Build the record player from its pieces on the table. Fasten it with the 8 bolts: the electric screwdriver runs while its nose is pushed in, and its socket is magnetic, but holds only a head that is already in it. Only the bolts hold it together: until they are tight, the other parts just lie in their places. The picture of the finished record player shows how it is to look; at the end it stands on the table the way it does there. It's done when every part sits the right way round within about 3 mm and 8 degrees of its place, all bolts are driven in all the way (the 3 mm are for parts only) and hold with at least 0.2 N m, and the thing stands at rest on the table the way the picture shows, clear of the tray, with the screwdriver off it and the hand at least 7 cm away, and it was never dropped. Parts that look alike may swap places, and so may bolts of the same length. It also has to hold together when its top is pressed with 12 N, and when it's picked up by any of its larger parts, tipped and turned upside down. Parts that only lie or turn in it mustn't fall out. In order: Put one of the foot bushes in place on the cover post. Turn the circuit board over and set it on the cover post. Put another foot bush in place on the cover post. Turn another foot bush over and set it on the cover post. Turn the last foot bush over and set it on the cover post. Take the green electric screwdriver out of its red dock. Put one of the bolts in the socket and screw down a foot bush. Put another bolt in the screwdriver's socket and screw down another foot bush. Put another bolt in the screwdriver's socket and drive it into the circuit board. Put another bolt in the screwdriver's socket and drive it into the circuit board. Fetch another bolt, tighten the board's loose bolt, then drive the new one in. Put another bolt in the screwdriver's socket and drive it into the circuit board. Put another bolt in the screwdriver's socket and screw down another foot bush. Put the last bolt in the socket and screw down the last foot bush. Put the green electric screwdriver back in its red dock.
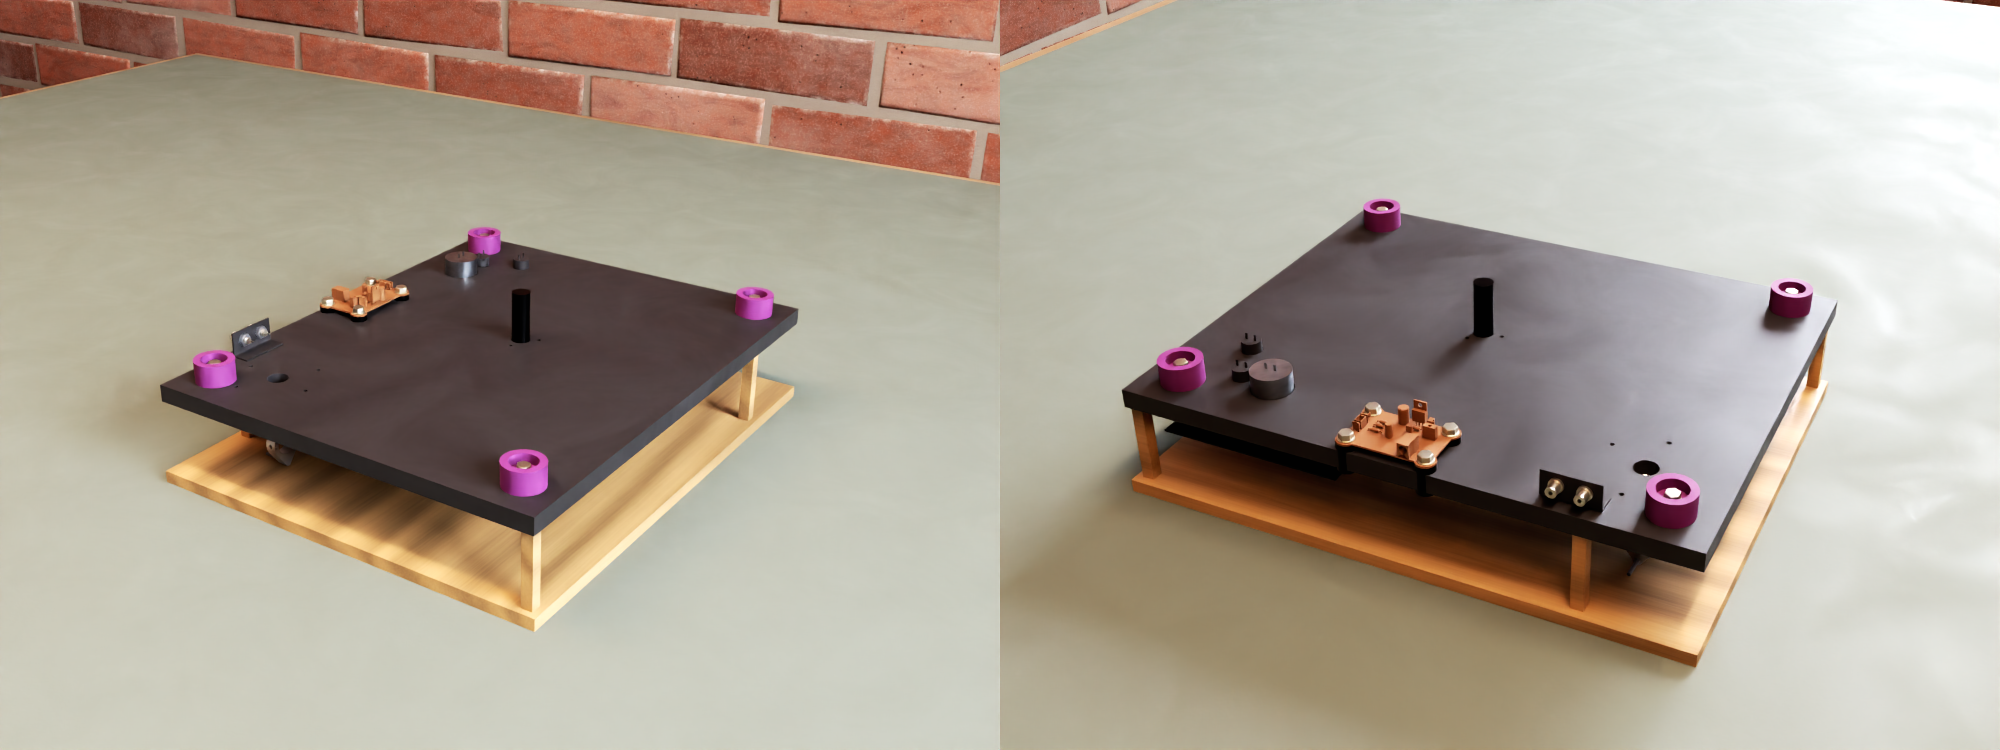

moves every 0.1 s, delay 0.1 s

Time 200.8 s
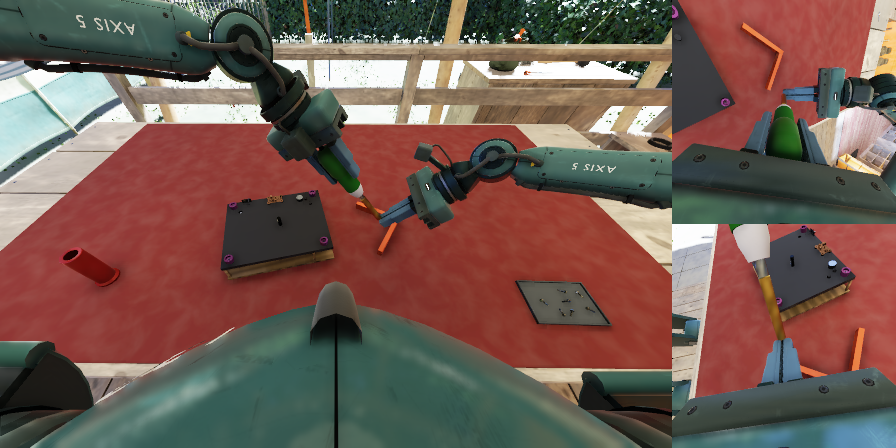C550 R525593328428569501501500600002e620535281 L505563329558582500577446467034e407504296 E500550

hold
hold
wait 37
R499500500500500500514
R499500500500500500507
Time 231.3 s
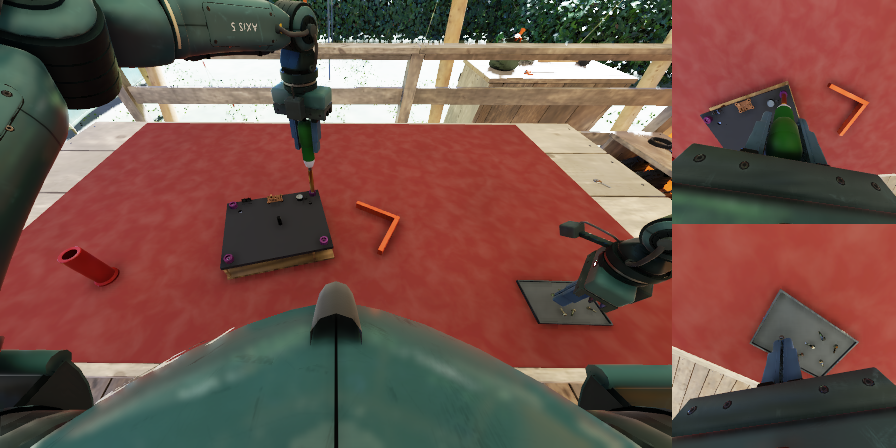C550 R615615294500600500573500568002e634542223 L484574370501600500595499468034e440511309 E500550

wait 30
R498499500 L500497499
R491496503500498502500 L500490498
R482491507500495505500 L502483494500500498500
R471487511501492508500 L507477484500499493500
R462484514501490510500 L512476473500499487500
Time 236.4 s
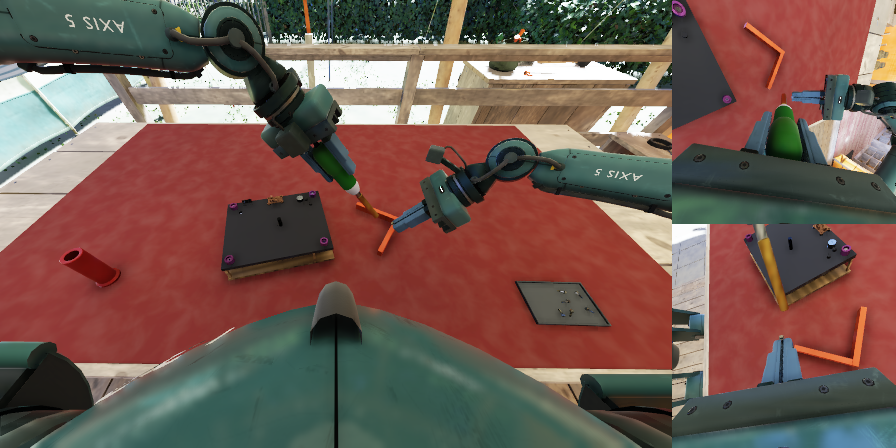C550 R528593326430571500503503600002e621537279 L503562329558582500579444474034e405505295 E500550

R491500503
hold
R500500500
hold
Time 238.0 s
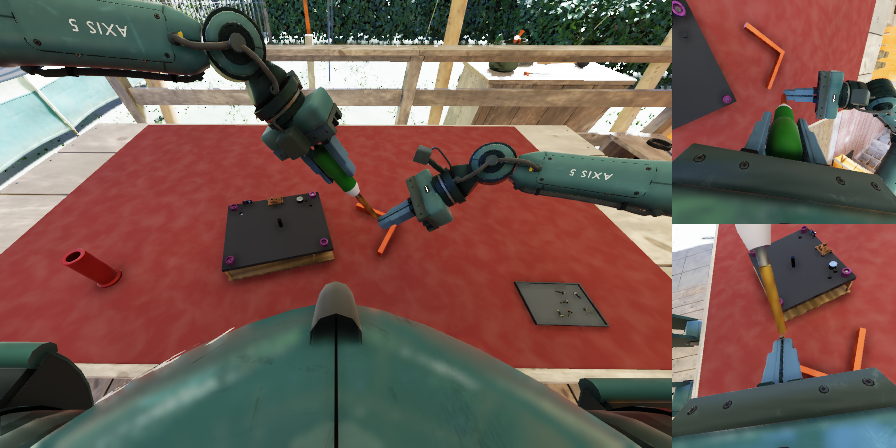C550 R524594327428569501501500600002e620538280 L503563329558582500579444474034e405505296 E500550

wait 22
L501500499
L502501497
L502501497
L502501498
L501501499
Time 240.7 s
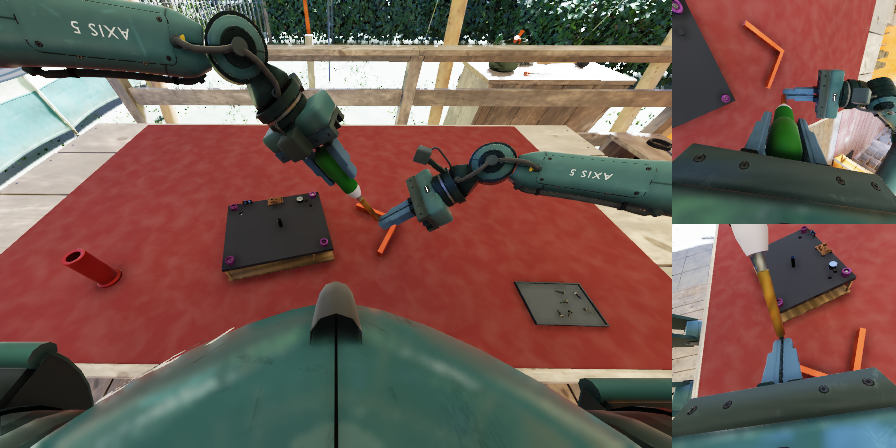C550 R524594327428569501501500600002e620538280 L504563328558582500579444474034e406505296 E500550

L501501499
L501501500
L502501500
hold
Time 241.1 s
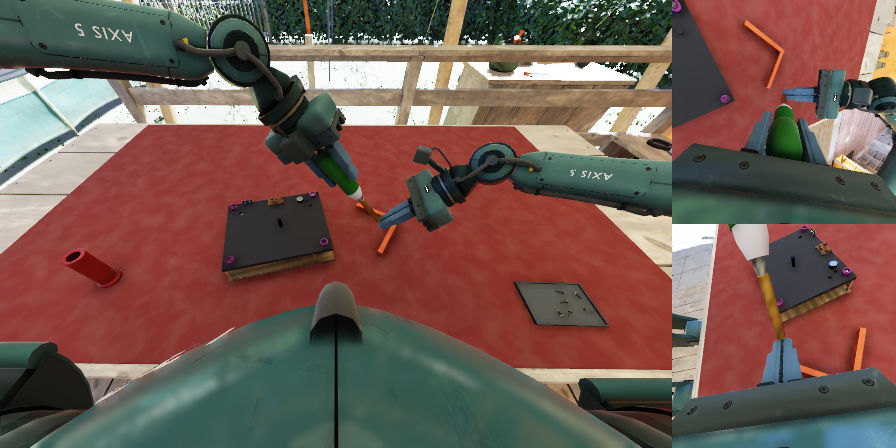C550 R525594327428569500501501600002e620538280 L504564328558582500579444474034e406505296 E500550

hold
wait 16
L501501500500501499500
L501501500502505499500
L501501500506509499500
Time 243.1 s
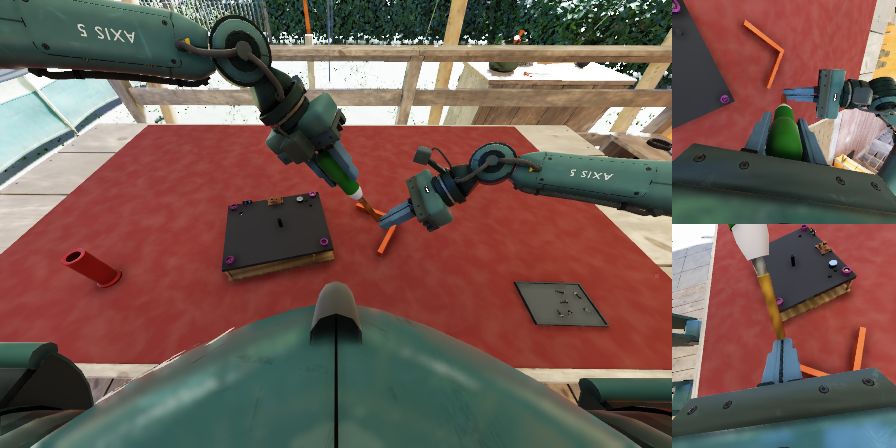C550 R525594327428569500501501600002e620538280 L504564329558582499578445471034e406506296 E500550

L501501499510515499500
L501501499514520499500
L501500499516524499500
L501500499517525500500
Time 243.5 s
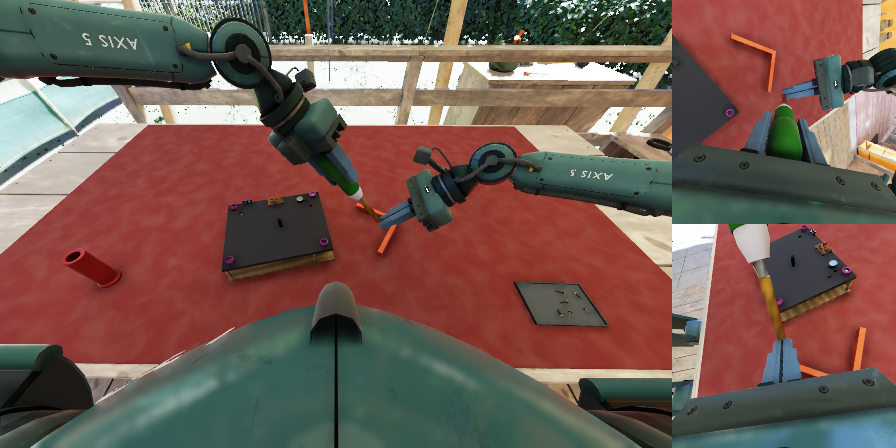C550 R525594327428569500501501600001e620538280 L505564328558582499566453441034e405509297 E500550

L501500499518526500500
L500500499518526499500
L500500499517526499500
L501500499517526500500e500507503
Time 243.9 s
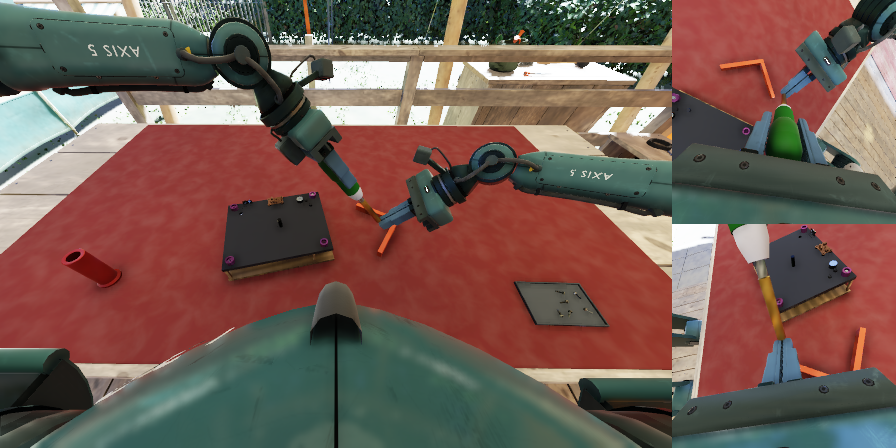C550 R525594327428569500501500600001e620538280 L505564328558582499537473411034e404513299 E500550

L502500499517526500500
L501501499516524499500
L500501499508512499500
L500500499498498500500
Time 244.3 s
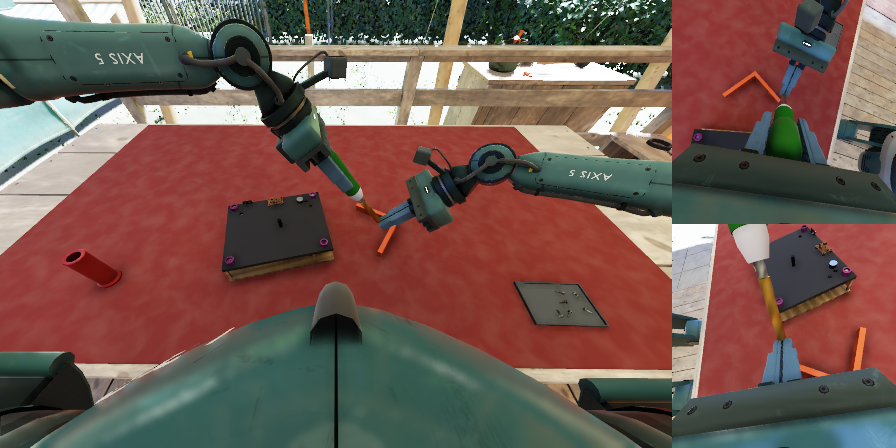C550 R525594327428569500501501600001e620538280 L505564328558582499509493401034e404516299 E500550

L501500499495494500500
hold
hold
hold
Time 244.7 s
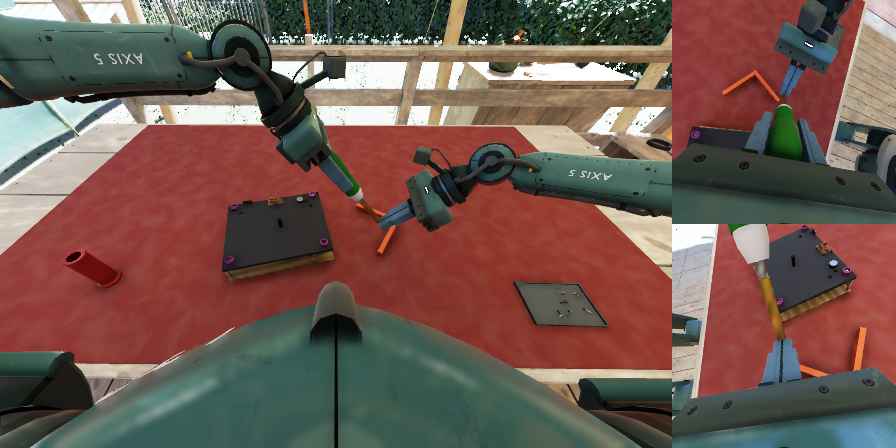C550 R525594327428569500501501600001e620538281 L505564328558582500514489402034e404516299 E500550

hold
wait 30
R499500500500500500515
R500500500500500500508
R500500500
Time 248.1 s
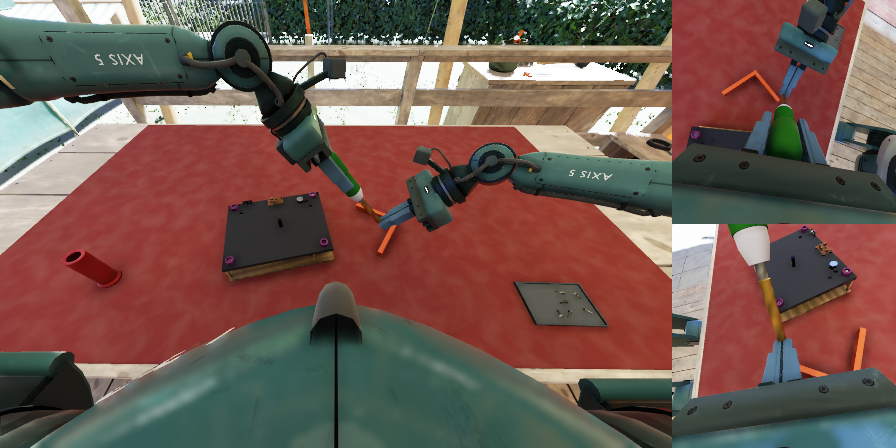C550 R524594328428569500501500600008e620538281 L505565328558582499514489402034e404516299 E500550

hold
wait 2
R503499500
R510496500501499500500
R520495498503498498500 L497496500
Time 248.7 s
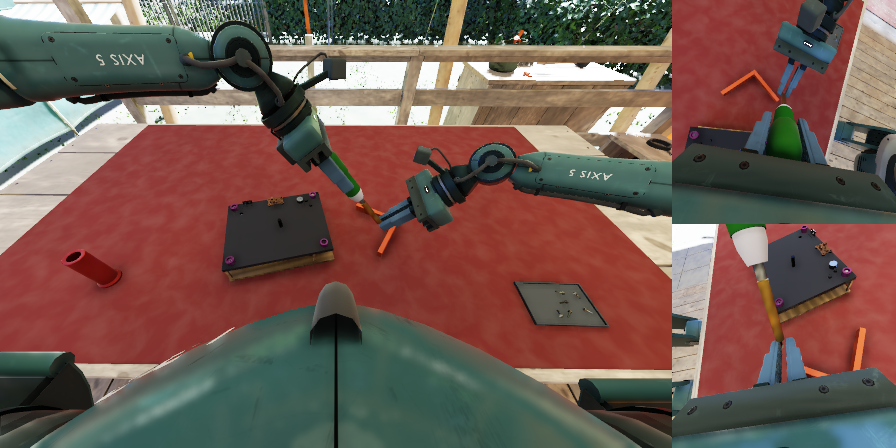C550 R525594327428569500501500600008e621538279 L505565328558582499514488402034e404516299 E500550

R529496494505495496500 L493490500
R537498490509490493500 L485486502500500502500
R543499486512486490500 L476488506500500504500
R547501482514483488500 L467491512500500507500
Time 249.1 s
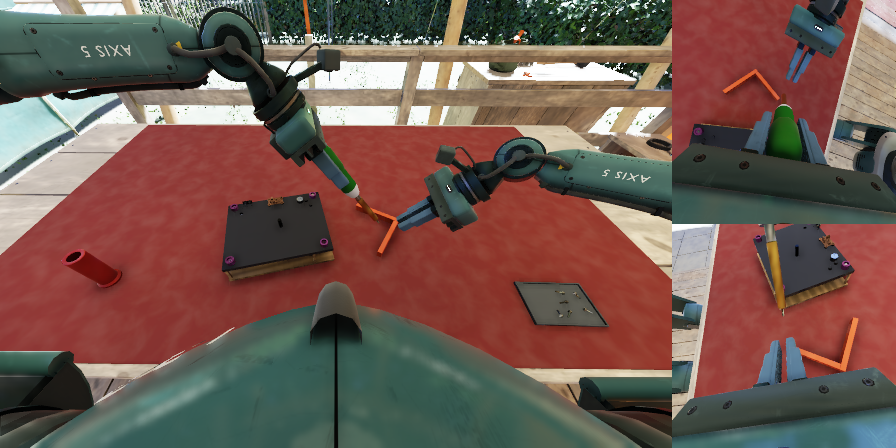C550 R539592324433574501490490599008e627537269 L501561328556583499514489402034e401515297 E500550

R548503481513482487500 L460494515500500509500e490493490
R550506481512481487500 L455497518500500511500
R551510481512481487500 L452499520501500512500
R550513481511480487500 L451502520501500513500
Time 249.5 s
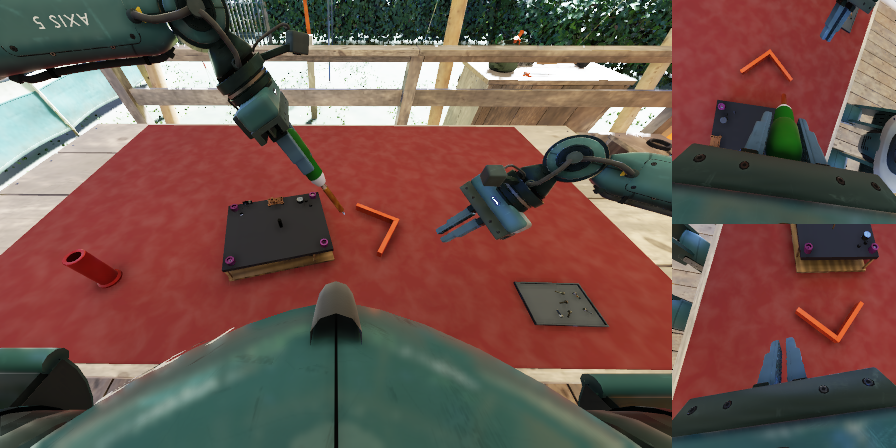C550 R559594317448585500462476589008e633537254 L483559335544590499516491402034e396513293 E500550

R549514480509480487500 L450503520500500512500
R549514480508479487500 L449504521500500512500e495497494
R549513480508479487500 L449504521500500513500
R549513481507479487500 L450505521501500513500
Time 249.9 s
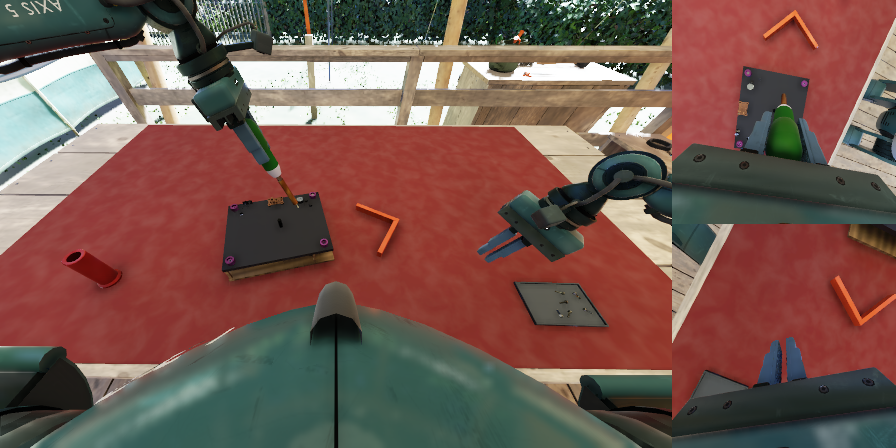C550 R580599308464593500433474570008e635538240 L462561344527596499517494402034e394512291 E500550

R549514481506479487500 L451507520501500512500
R548515480505479487500e499505472 L452511519500500512500
R546517479504479487500 L456512519500500511500e502501502
R545518480502480488500e498503476 L464513517500500510500
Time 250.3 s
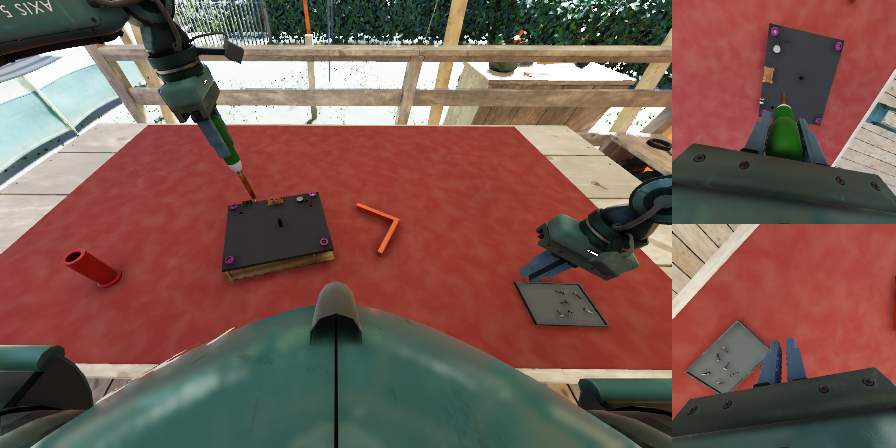C550 R601605300482598501412484544008e634539228 L441564352510599499517497402034e394512291 E500550

R543519483501481489500 L473512513501500508500
R537520487501484490500 L483514507
R526519491501488493500 L492512504500500502500
R515517495500493496500 L497510501500500501500
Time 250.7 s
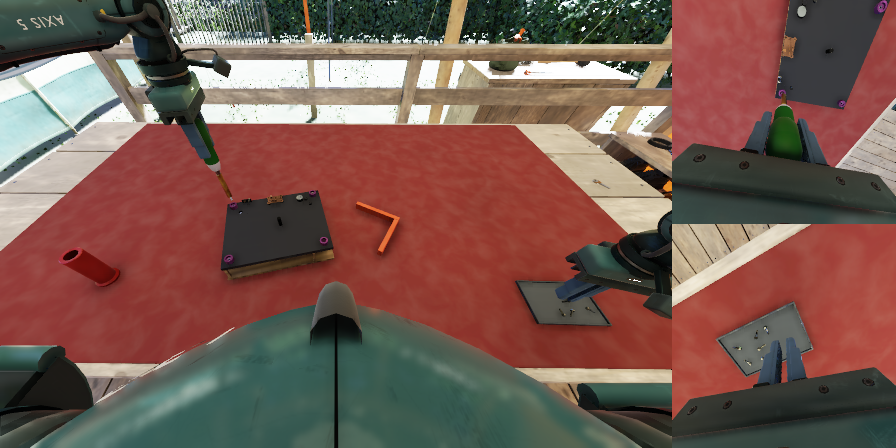C550 R618612293497600500402497519008e634538222 L431569357501600500518499402034e394514291 E500550

R507516498500497498500
R502512499
hold
hold
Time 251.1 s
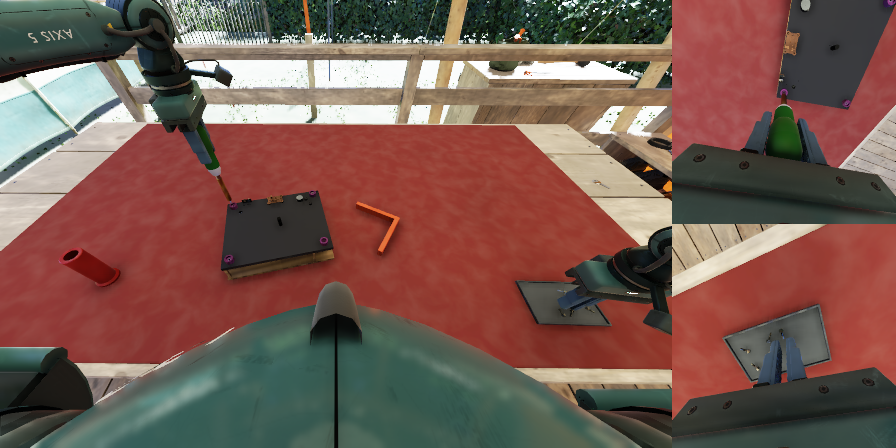C550 R621618292500600500401500515008e634538223 L431571357500600500518500402034e394515291 E500550

hold
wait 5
R501500500
hold
hold
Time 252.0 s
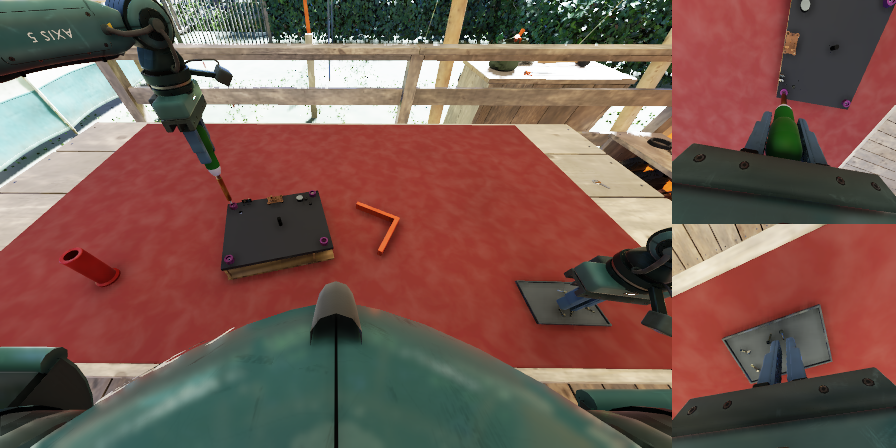C550 R621618292500600500401500515008e634538223 L431571357500600500518500402034e394514291 E500550

hold
hold
hold
hold
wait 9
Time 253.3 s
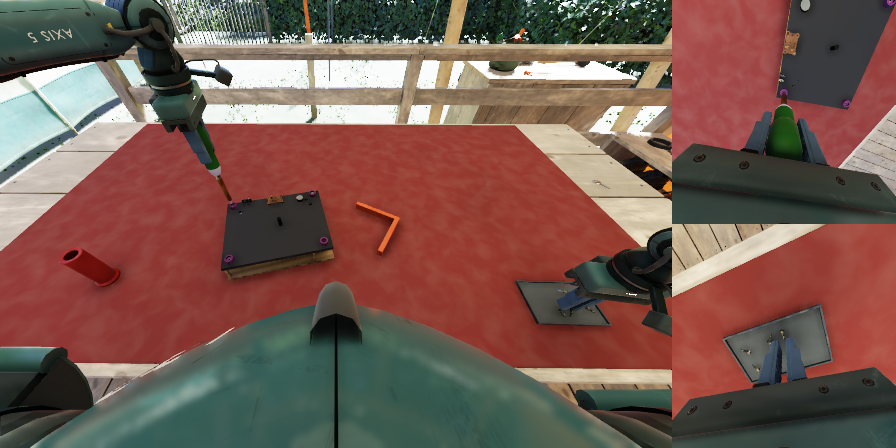C550 R621618292500600500401500515008e634538223 L431571357500600500518500402034e394514291 E500550

hold
hold
hold
hold
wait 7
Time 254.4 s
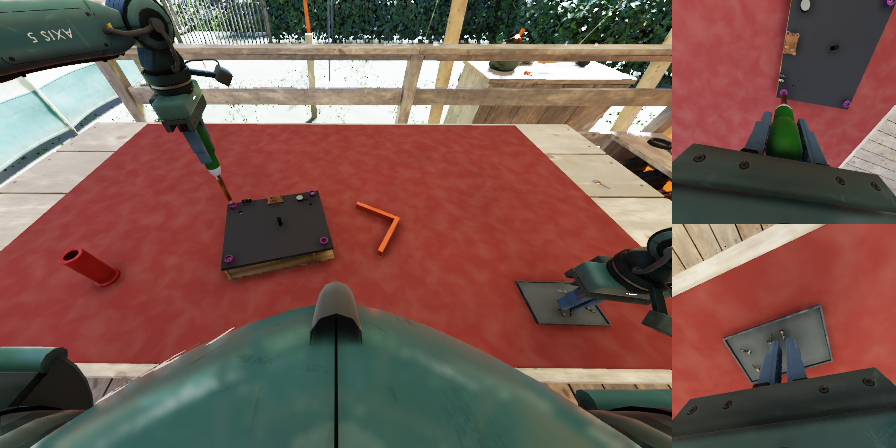C550 R621618292500600500401500515008e634538223 L431571357500600500518500402034e394514291 E500550

hold
hold
hold
hold
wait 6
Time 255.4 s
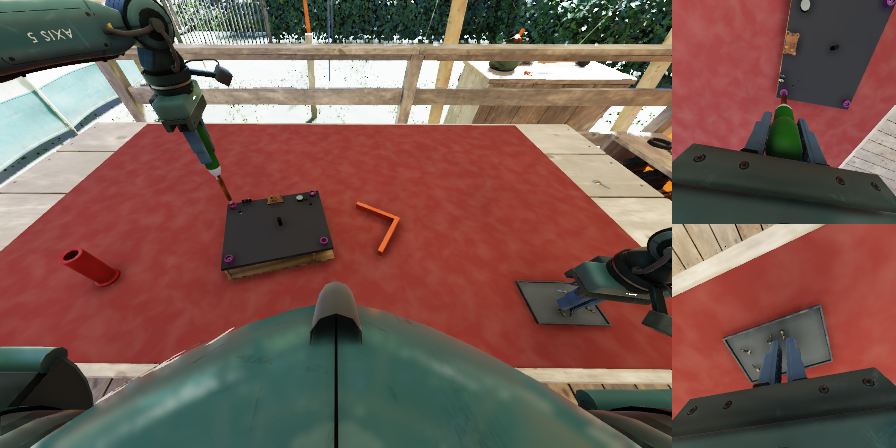C550 R621618292500600500401500515008e634538223 L431571357500600500518500402034e394514291 E500550

hold
hold
hold
hold
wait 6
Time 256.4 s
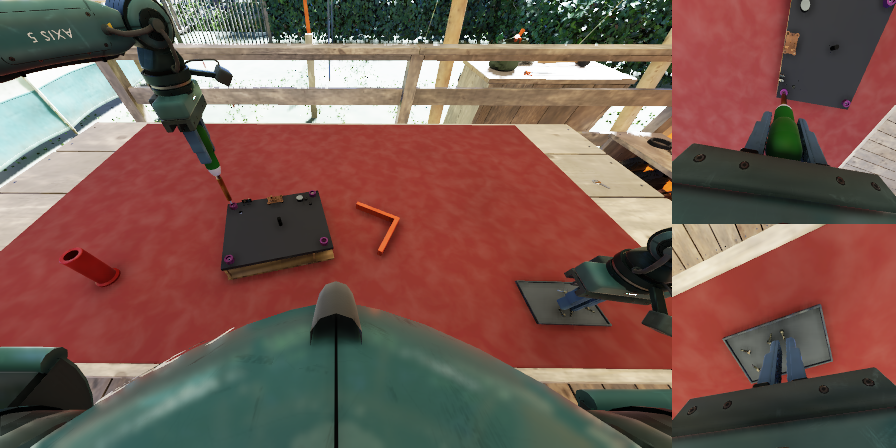C550 R621618292500600500401500515008e634538223 L431571357500600500518500402034e394514291 E500550

hold
hold
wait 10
R500503500500499500500 L501502500
R500507501500498500500 L502505500
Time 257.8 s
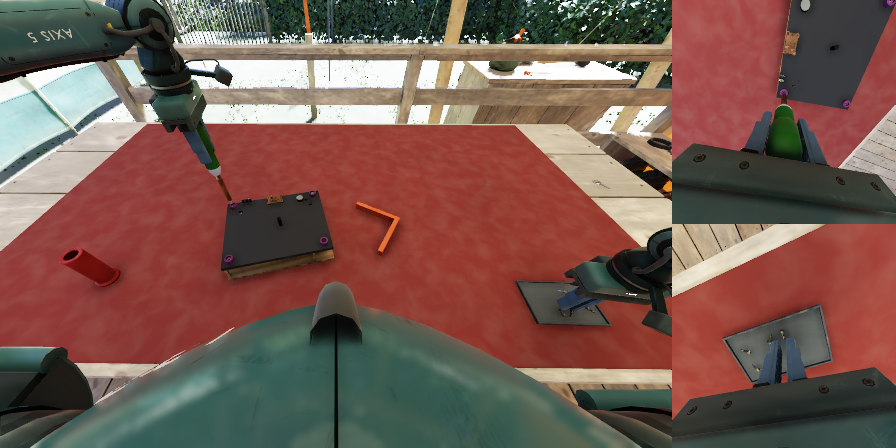C550 R621618292500600500401500515008e634538223 L431571357500600500518500402034e394515292 E500550

R500510501 L501505500
R500510501
R500507500 L500500500
R500505499
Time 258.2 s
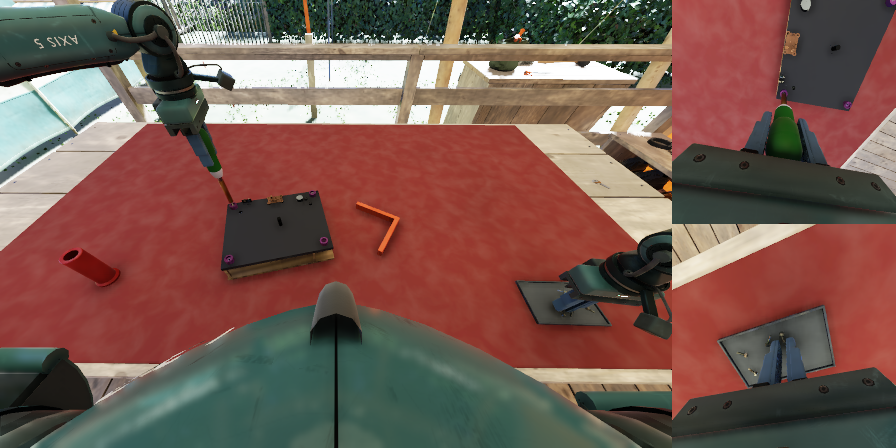C550 R621622292500600500401500513008e634538225 L431573357500600500518500402034e394515292 E500550

hold
hold
R500501500500500500492
hold
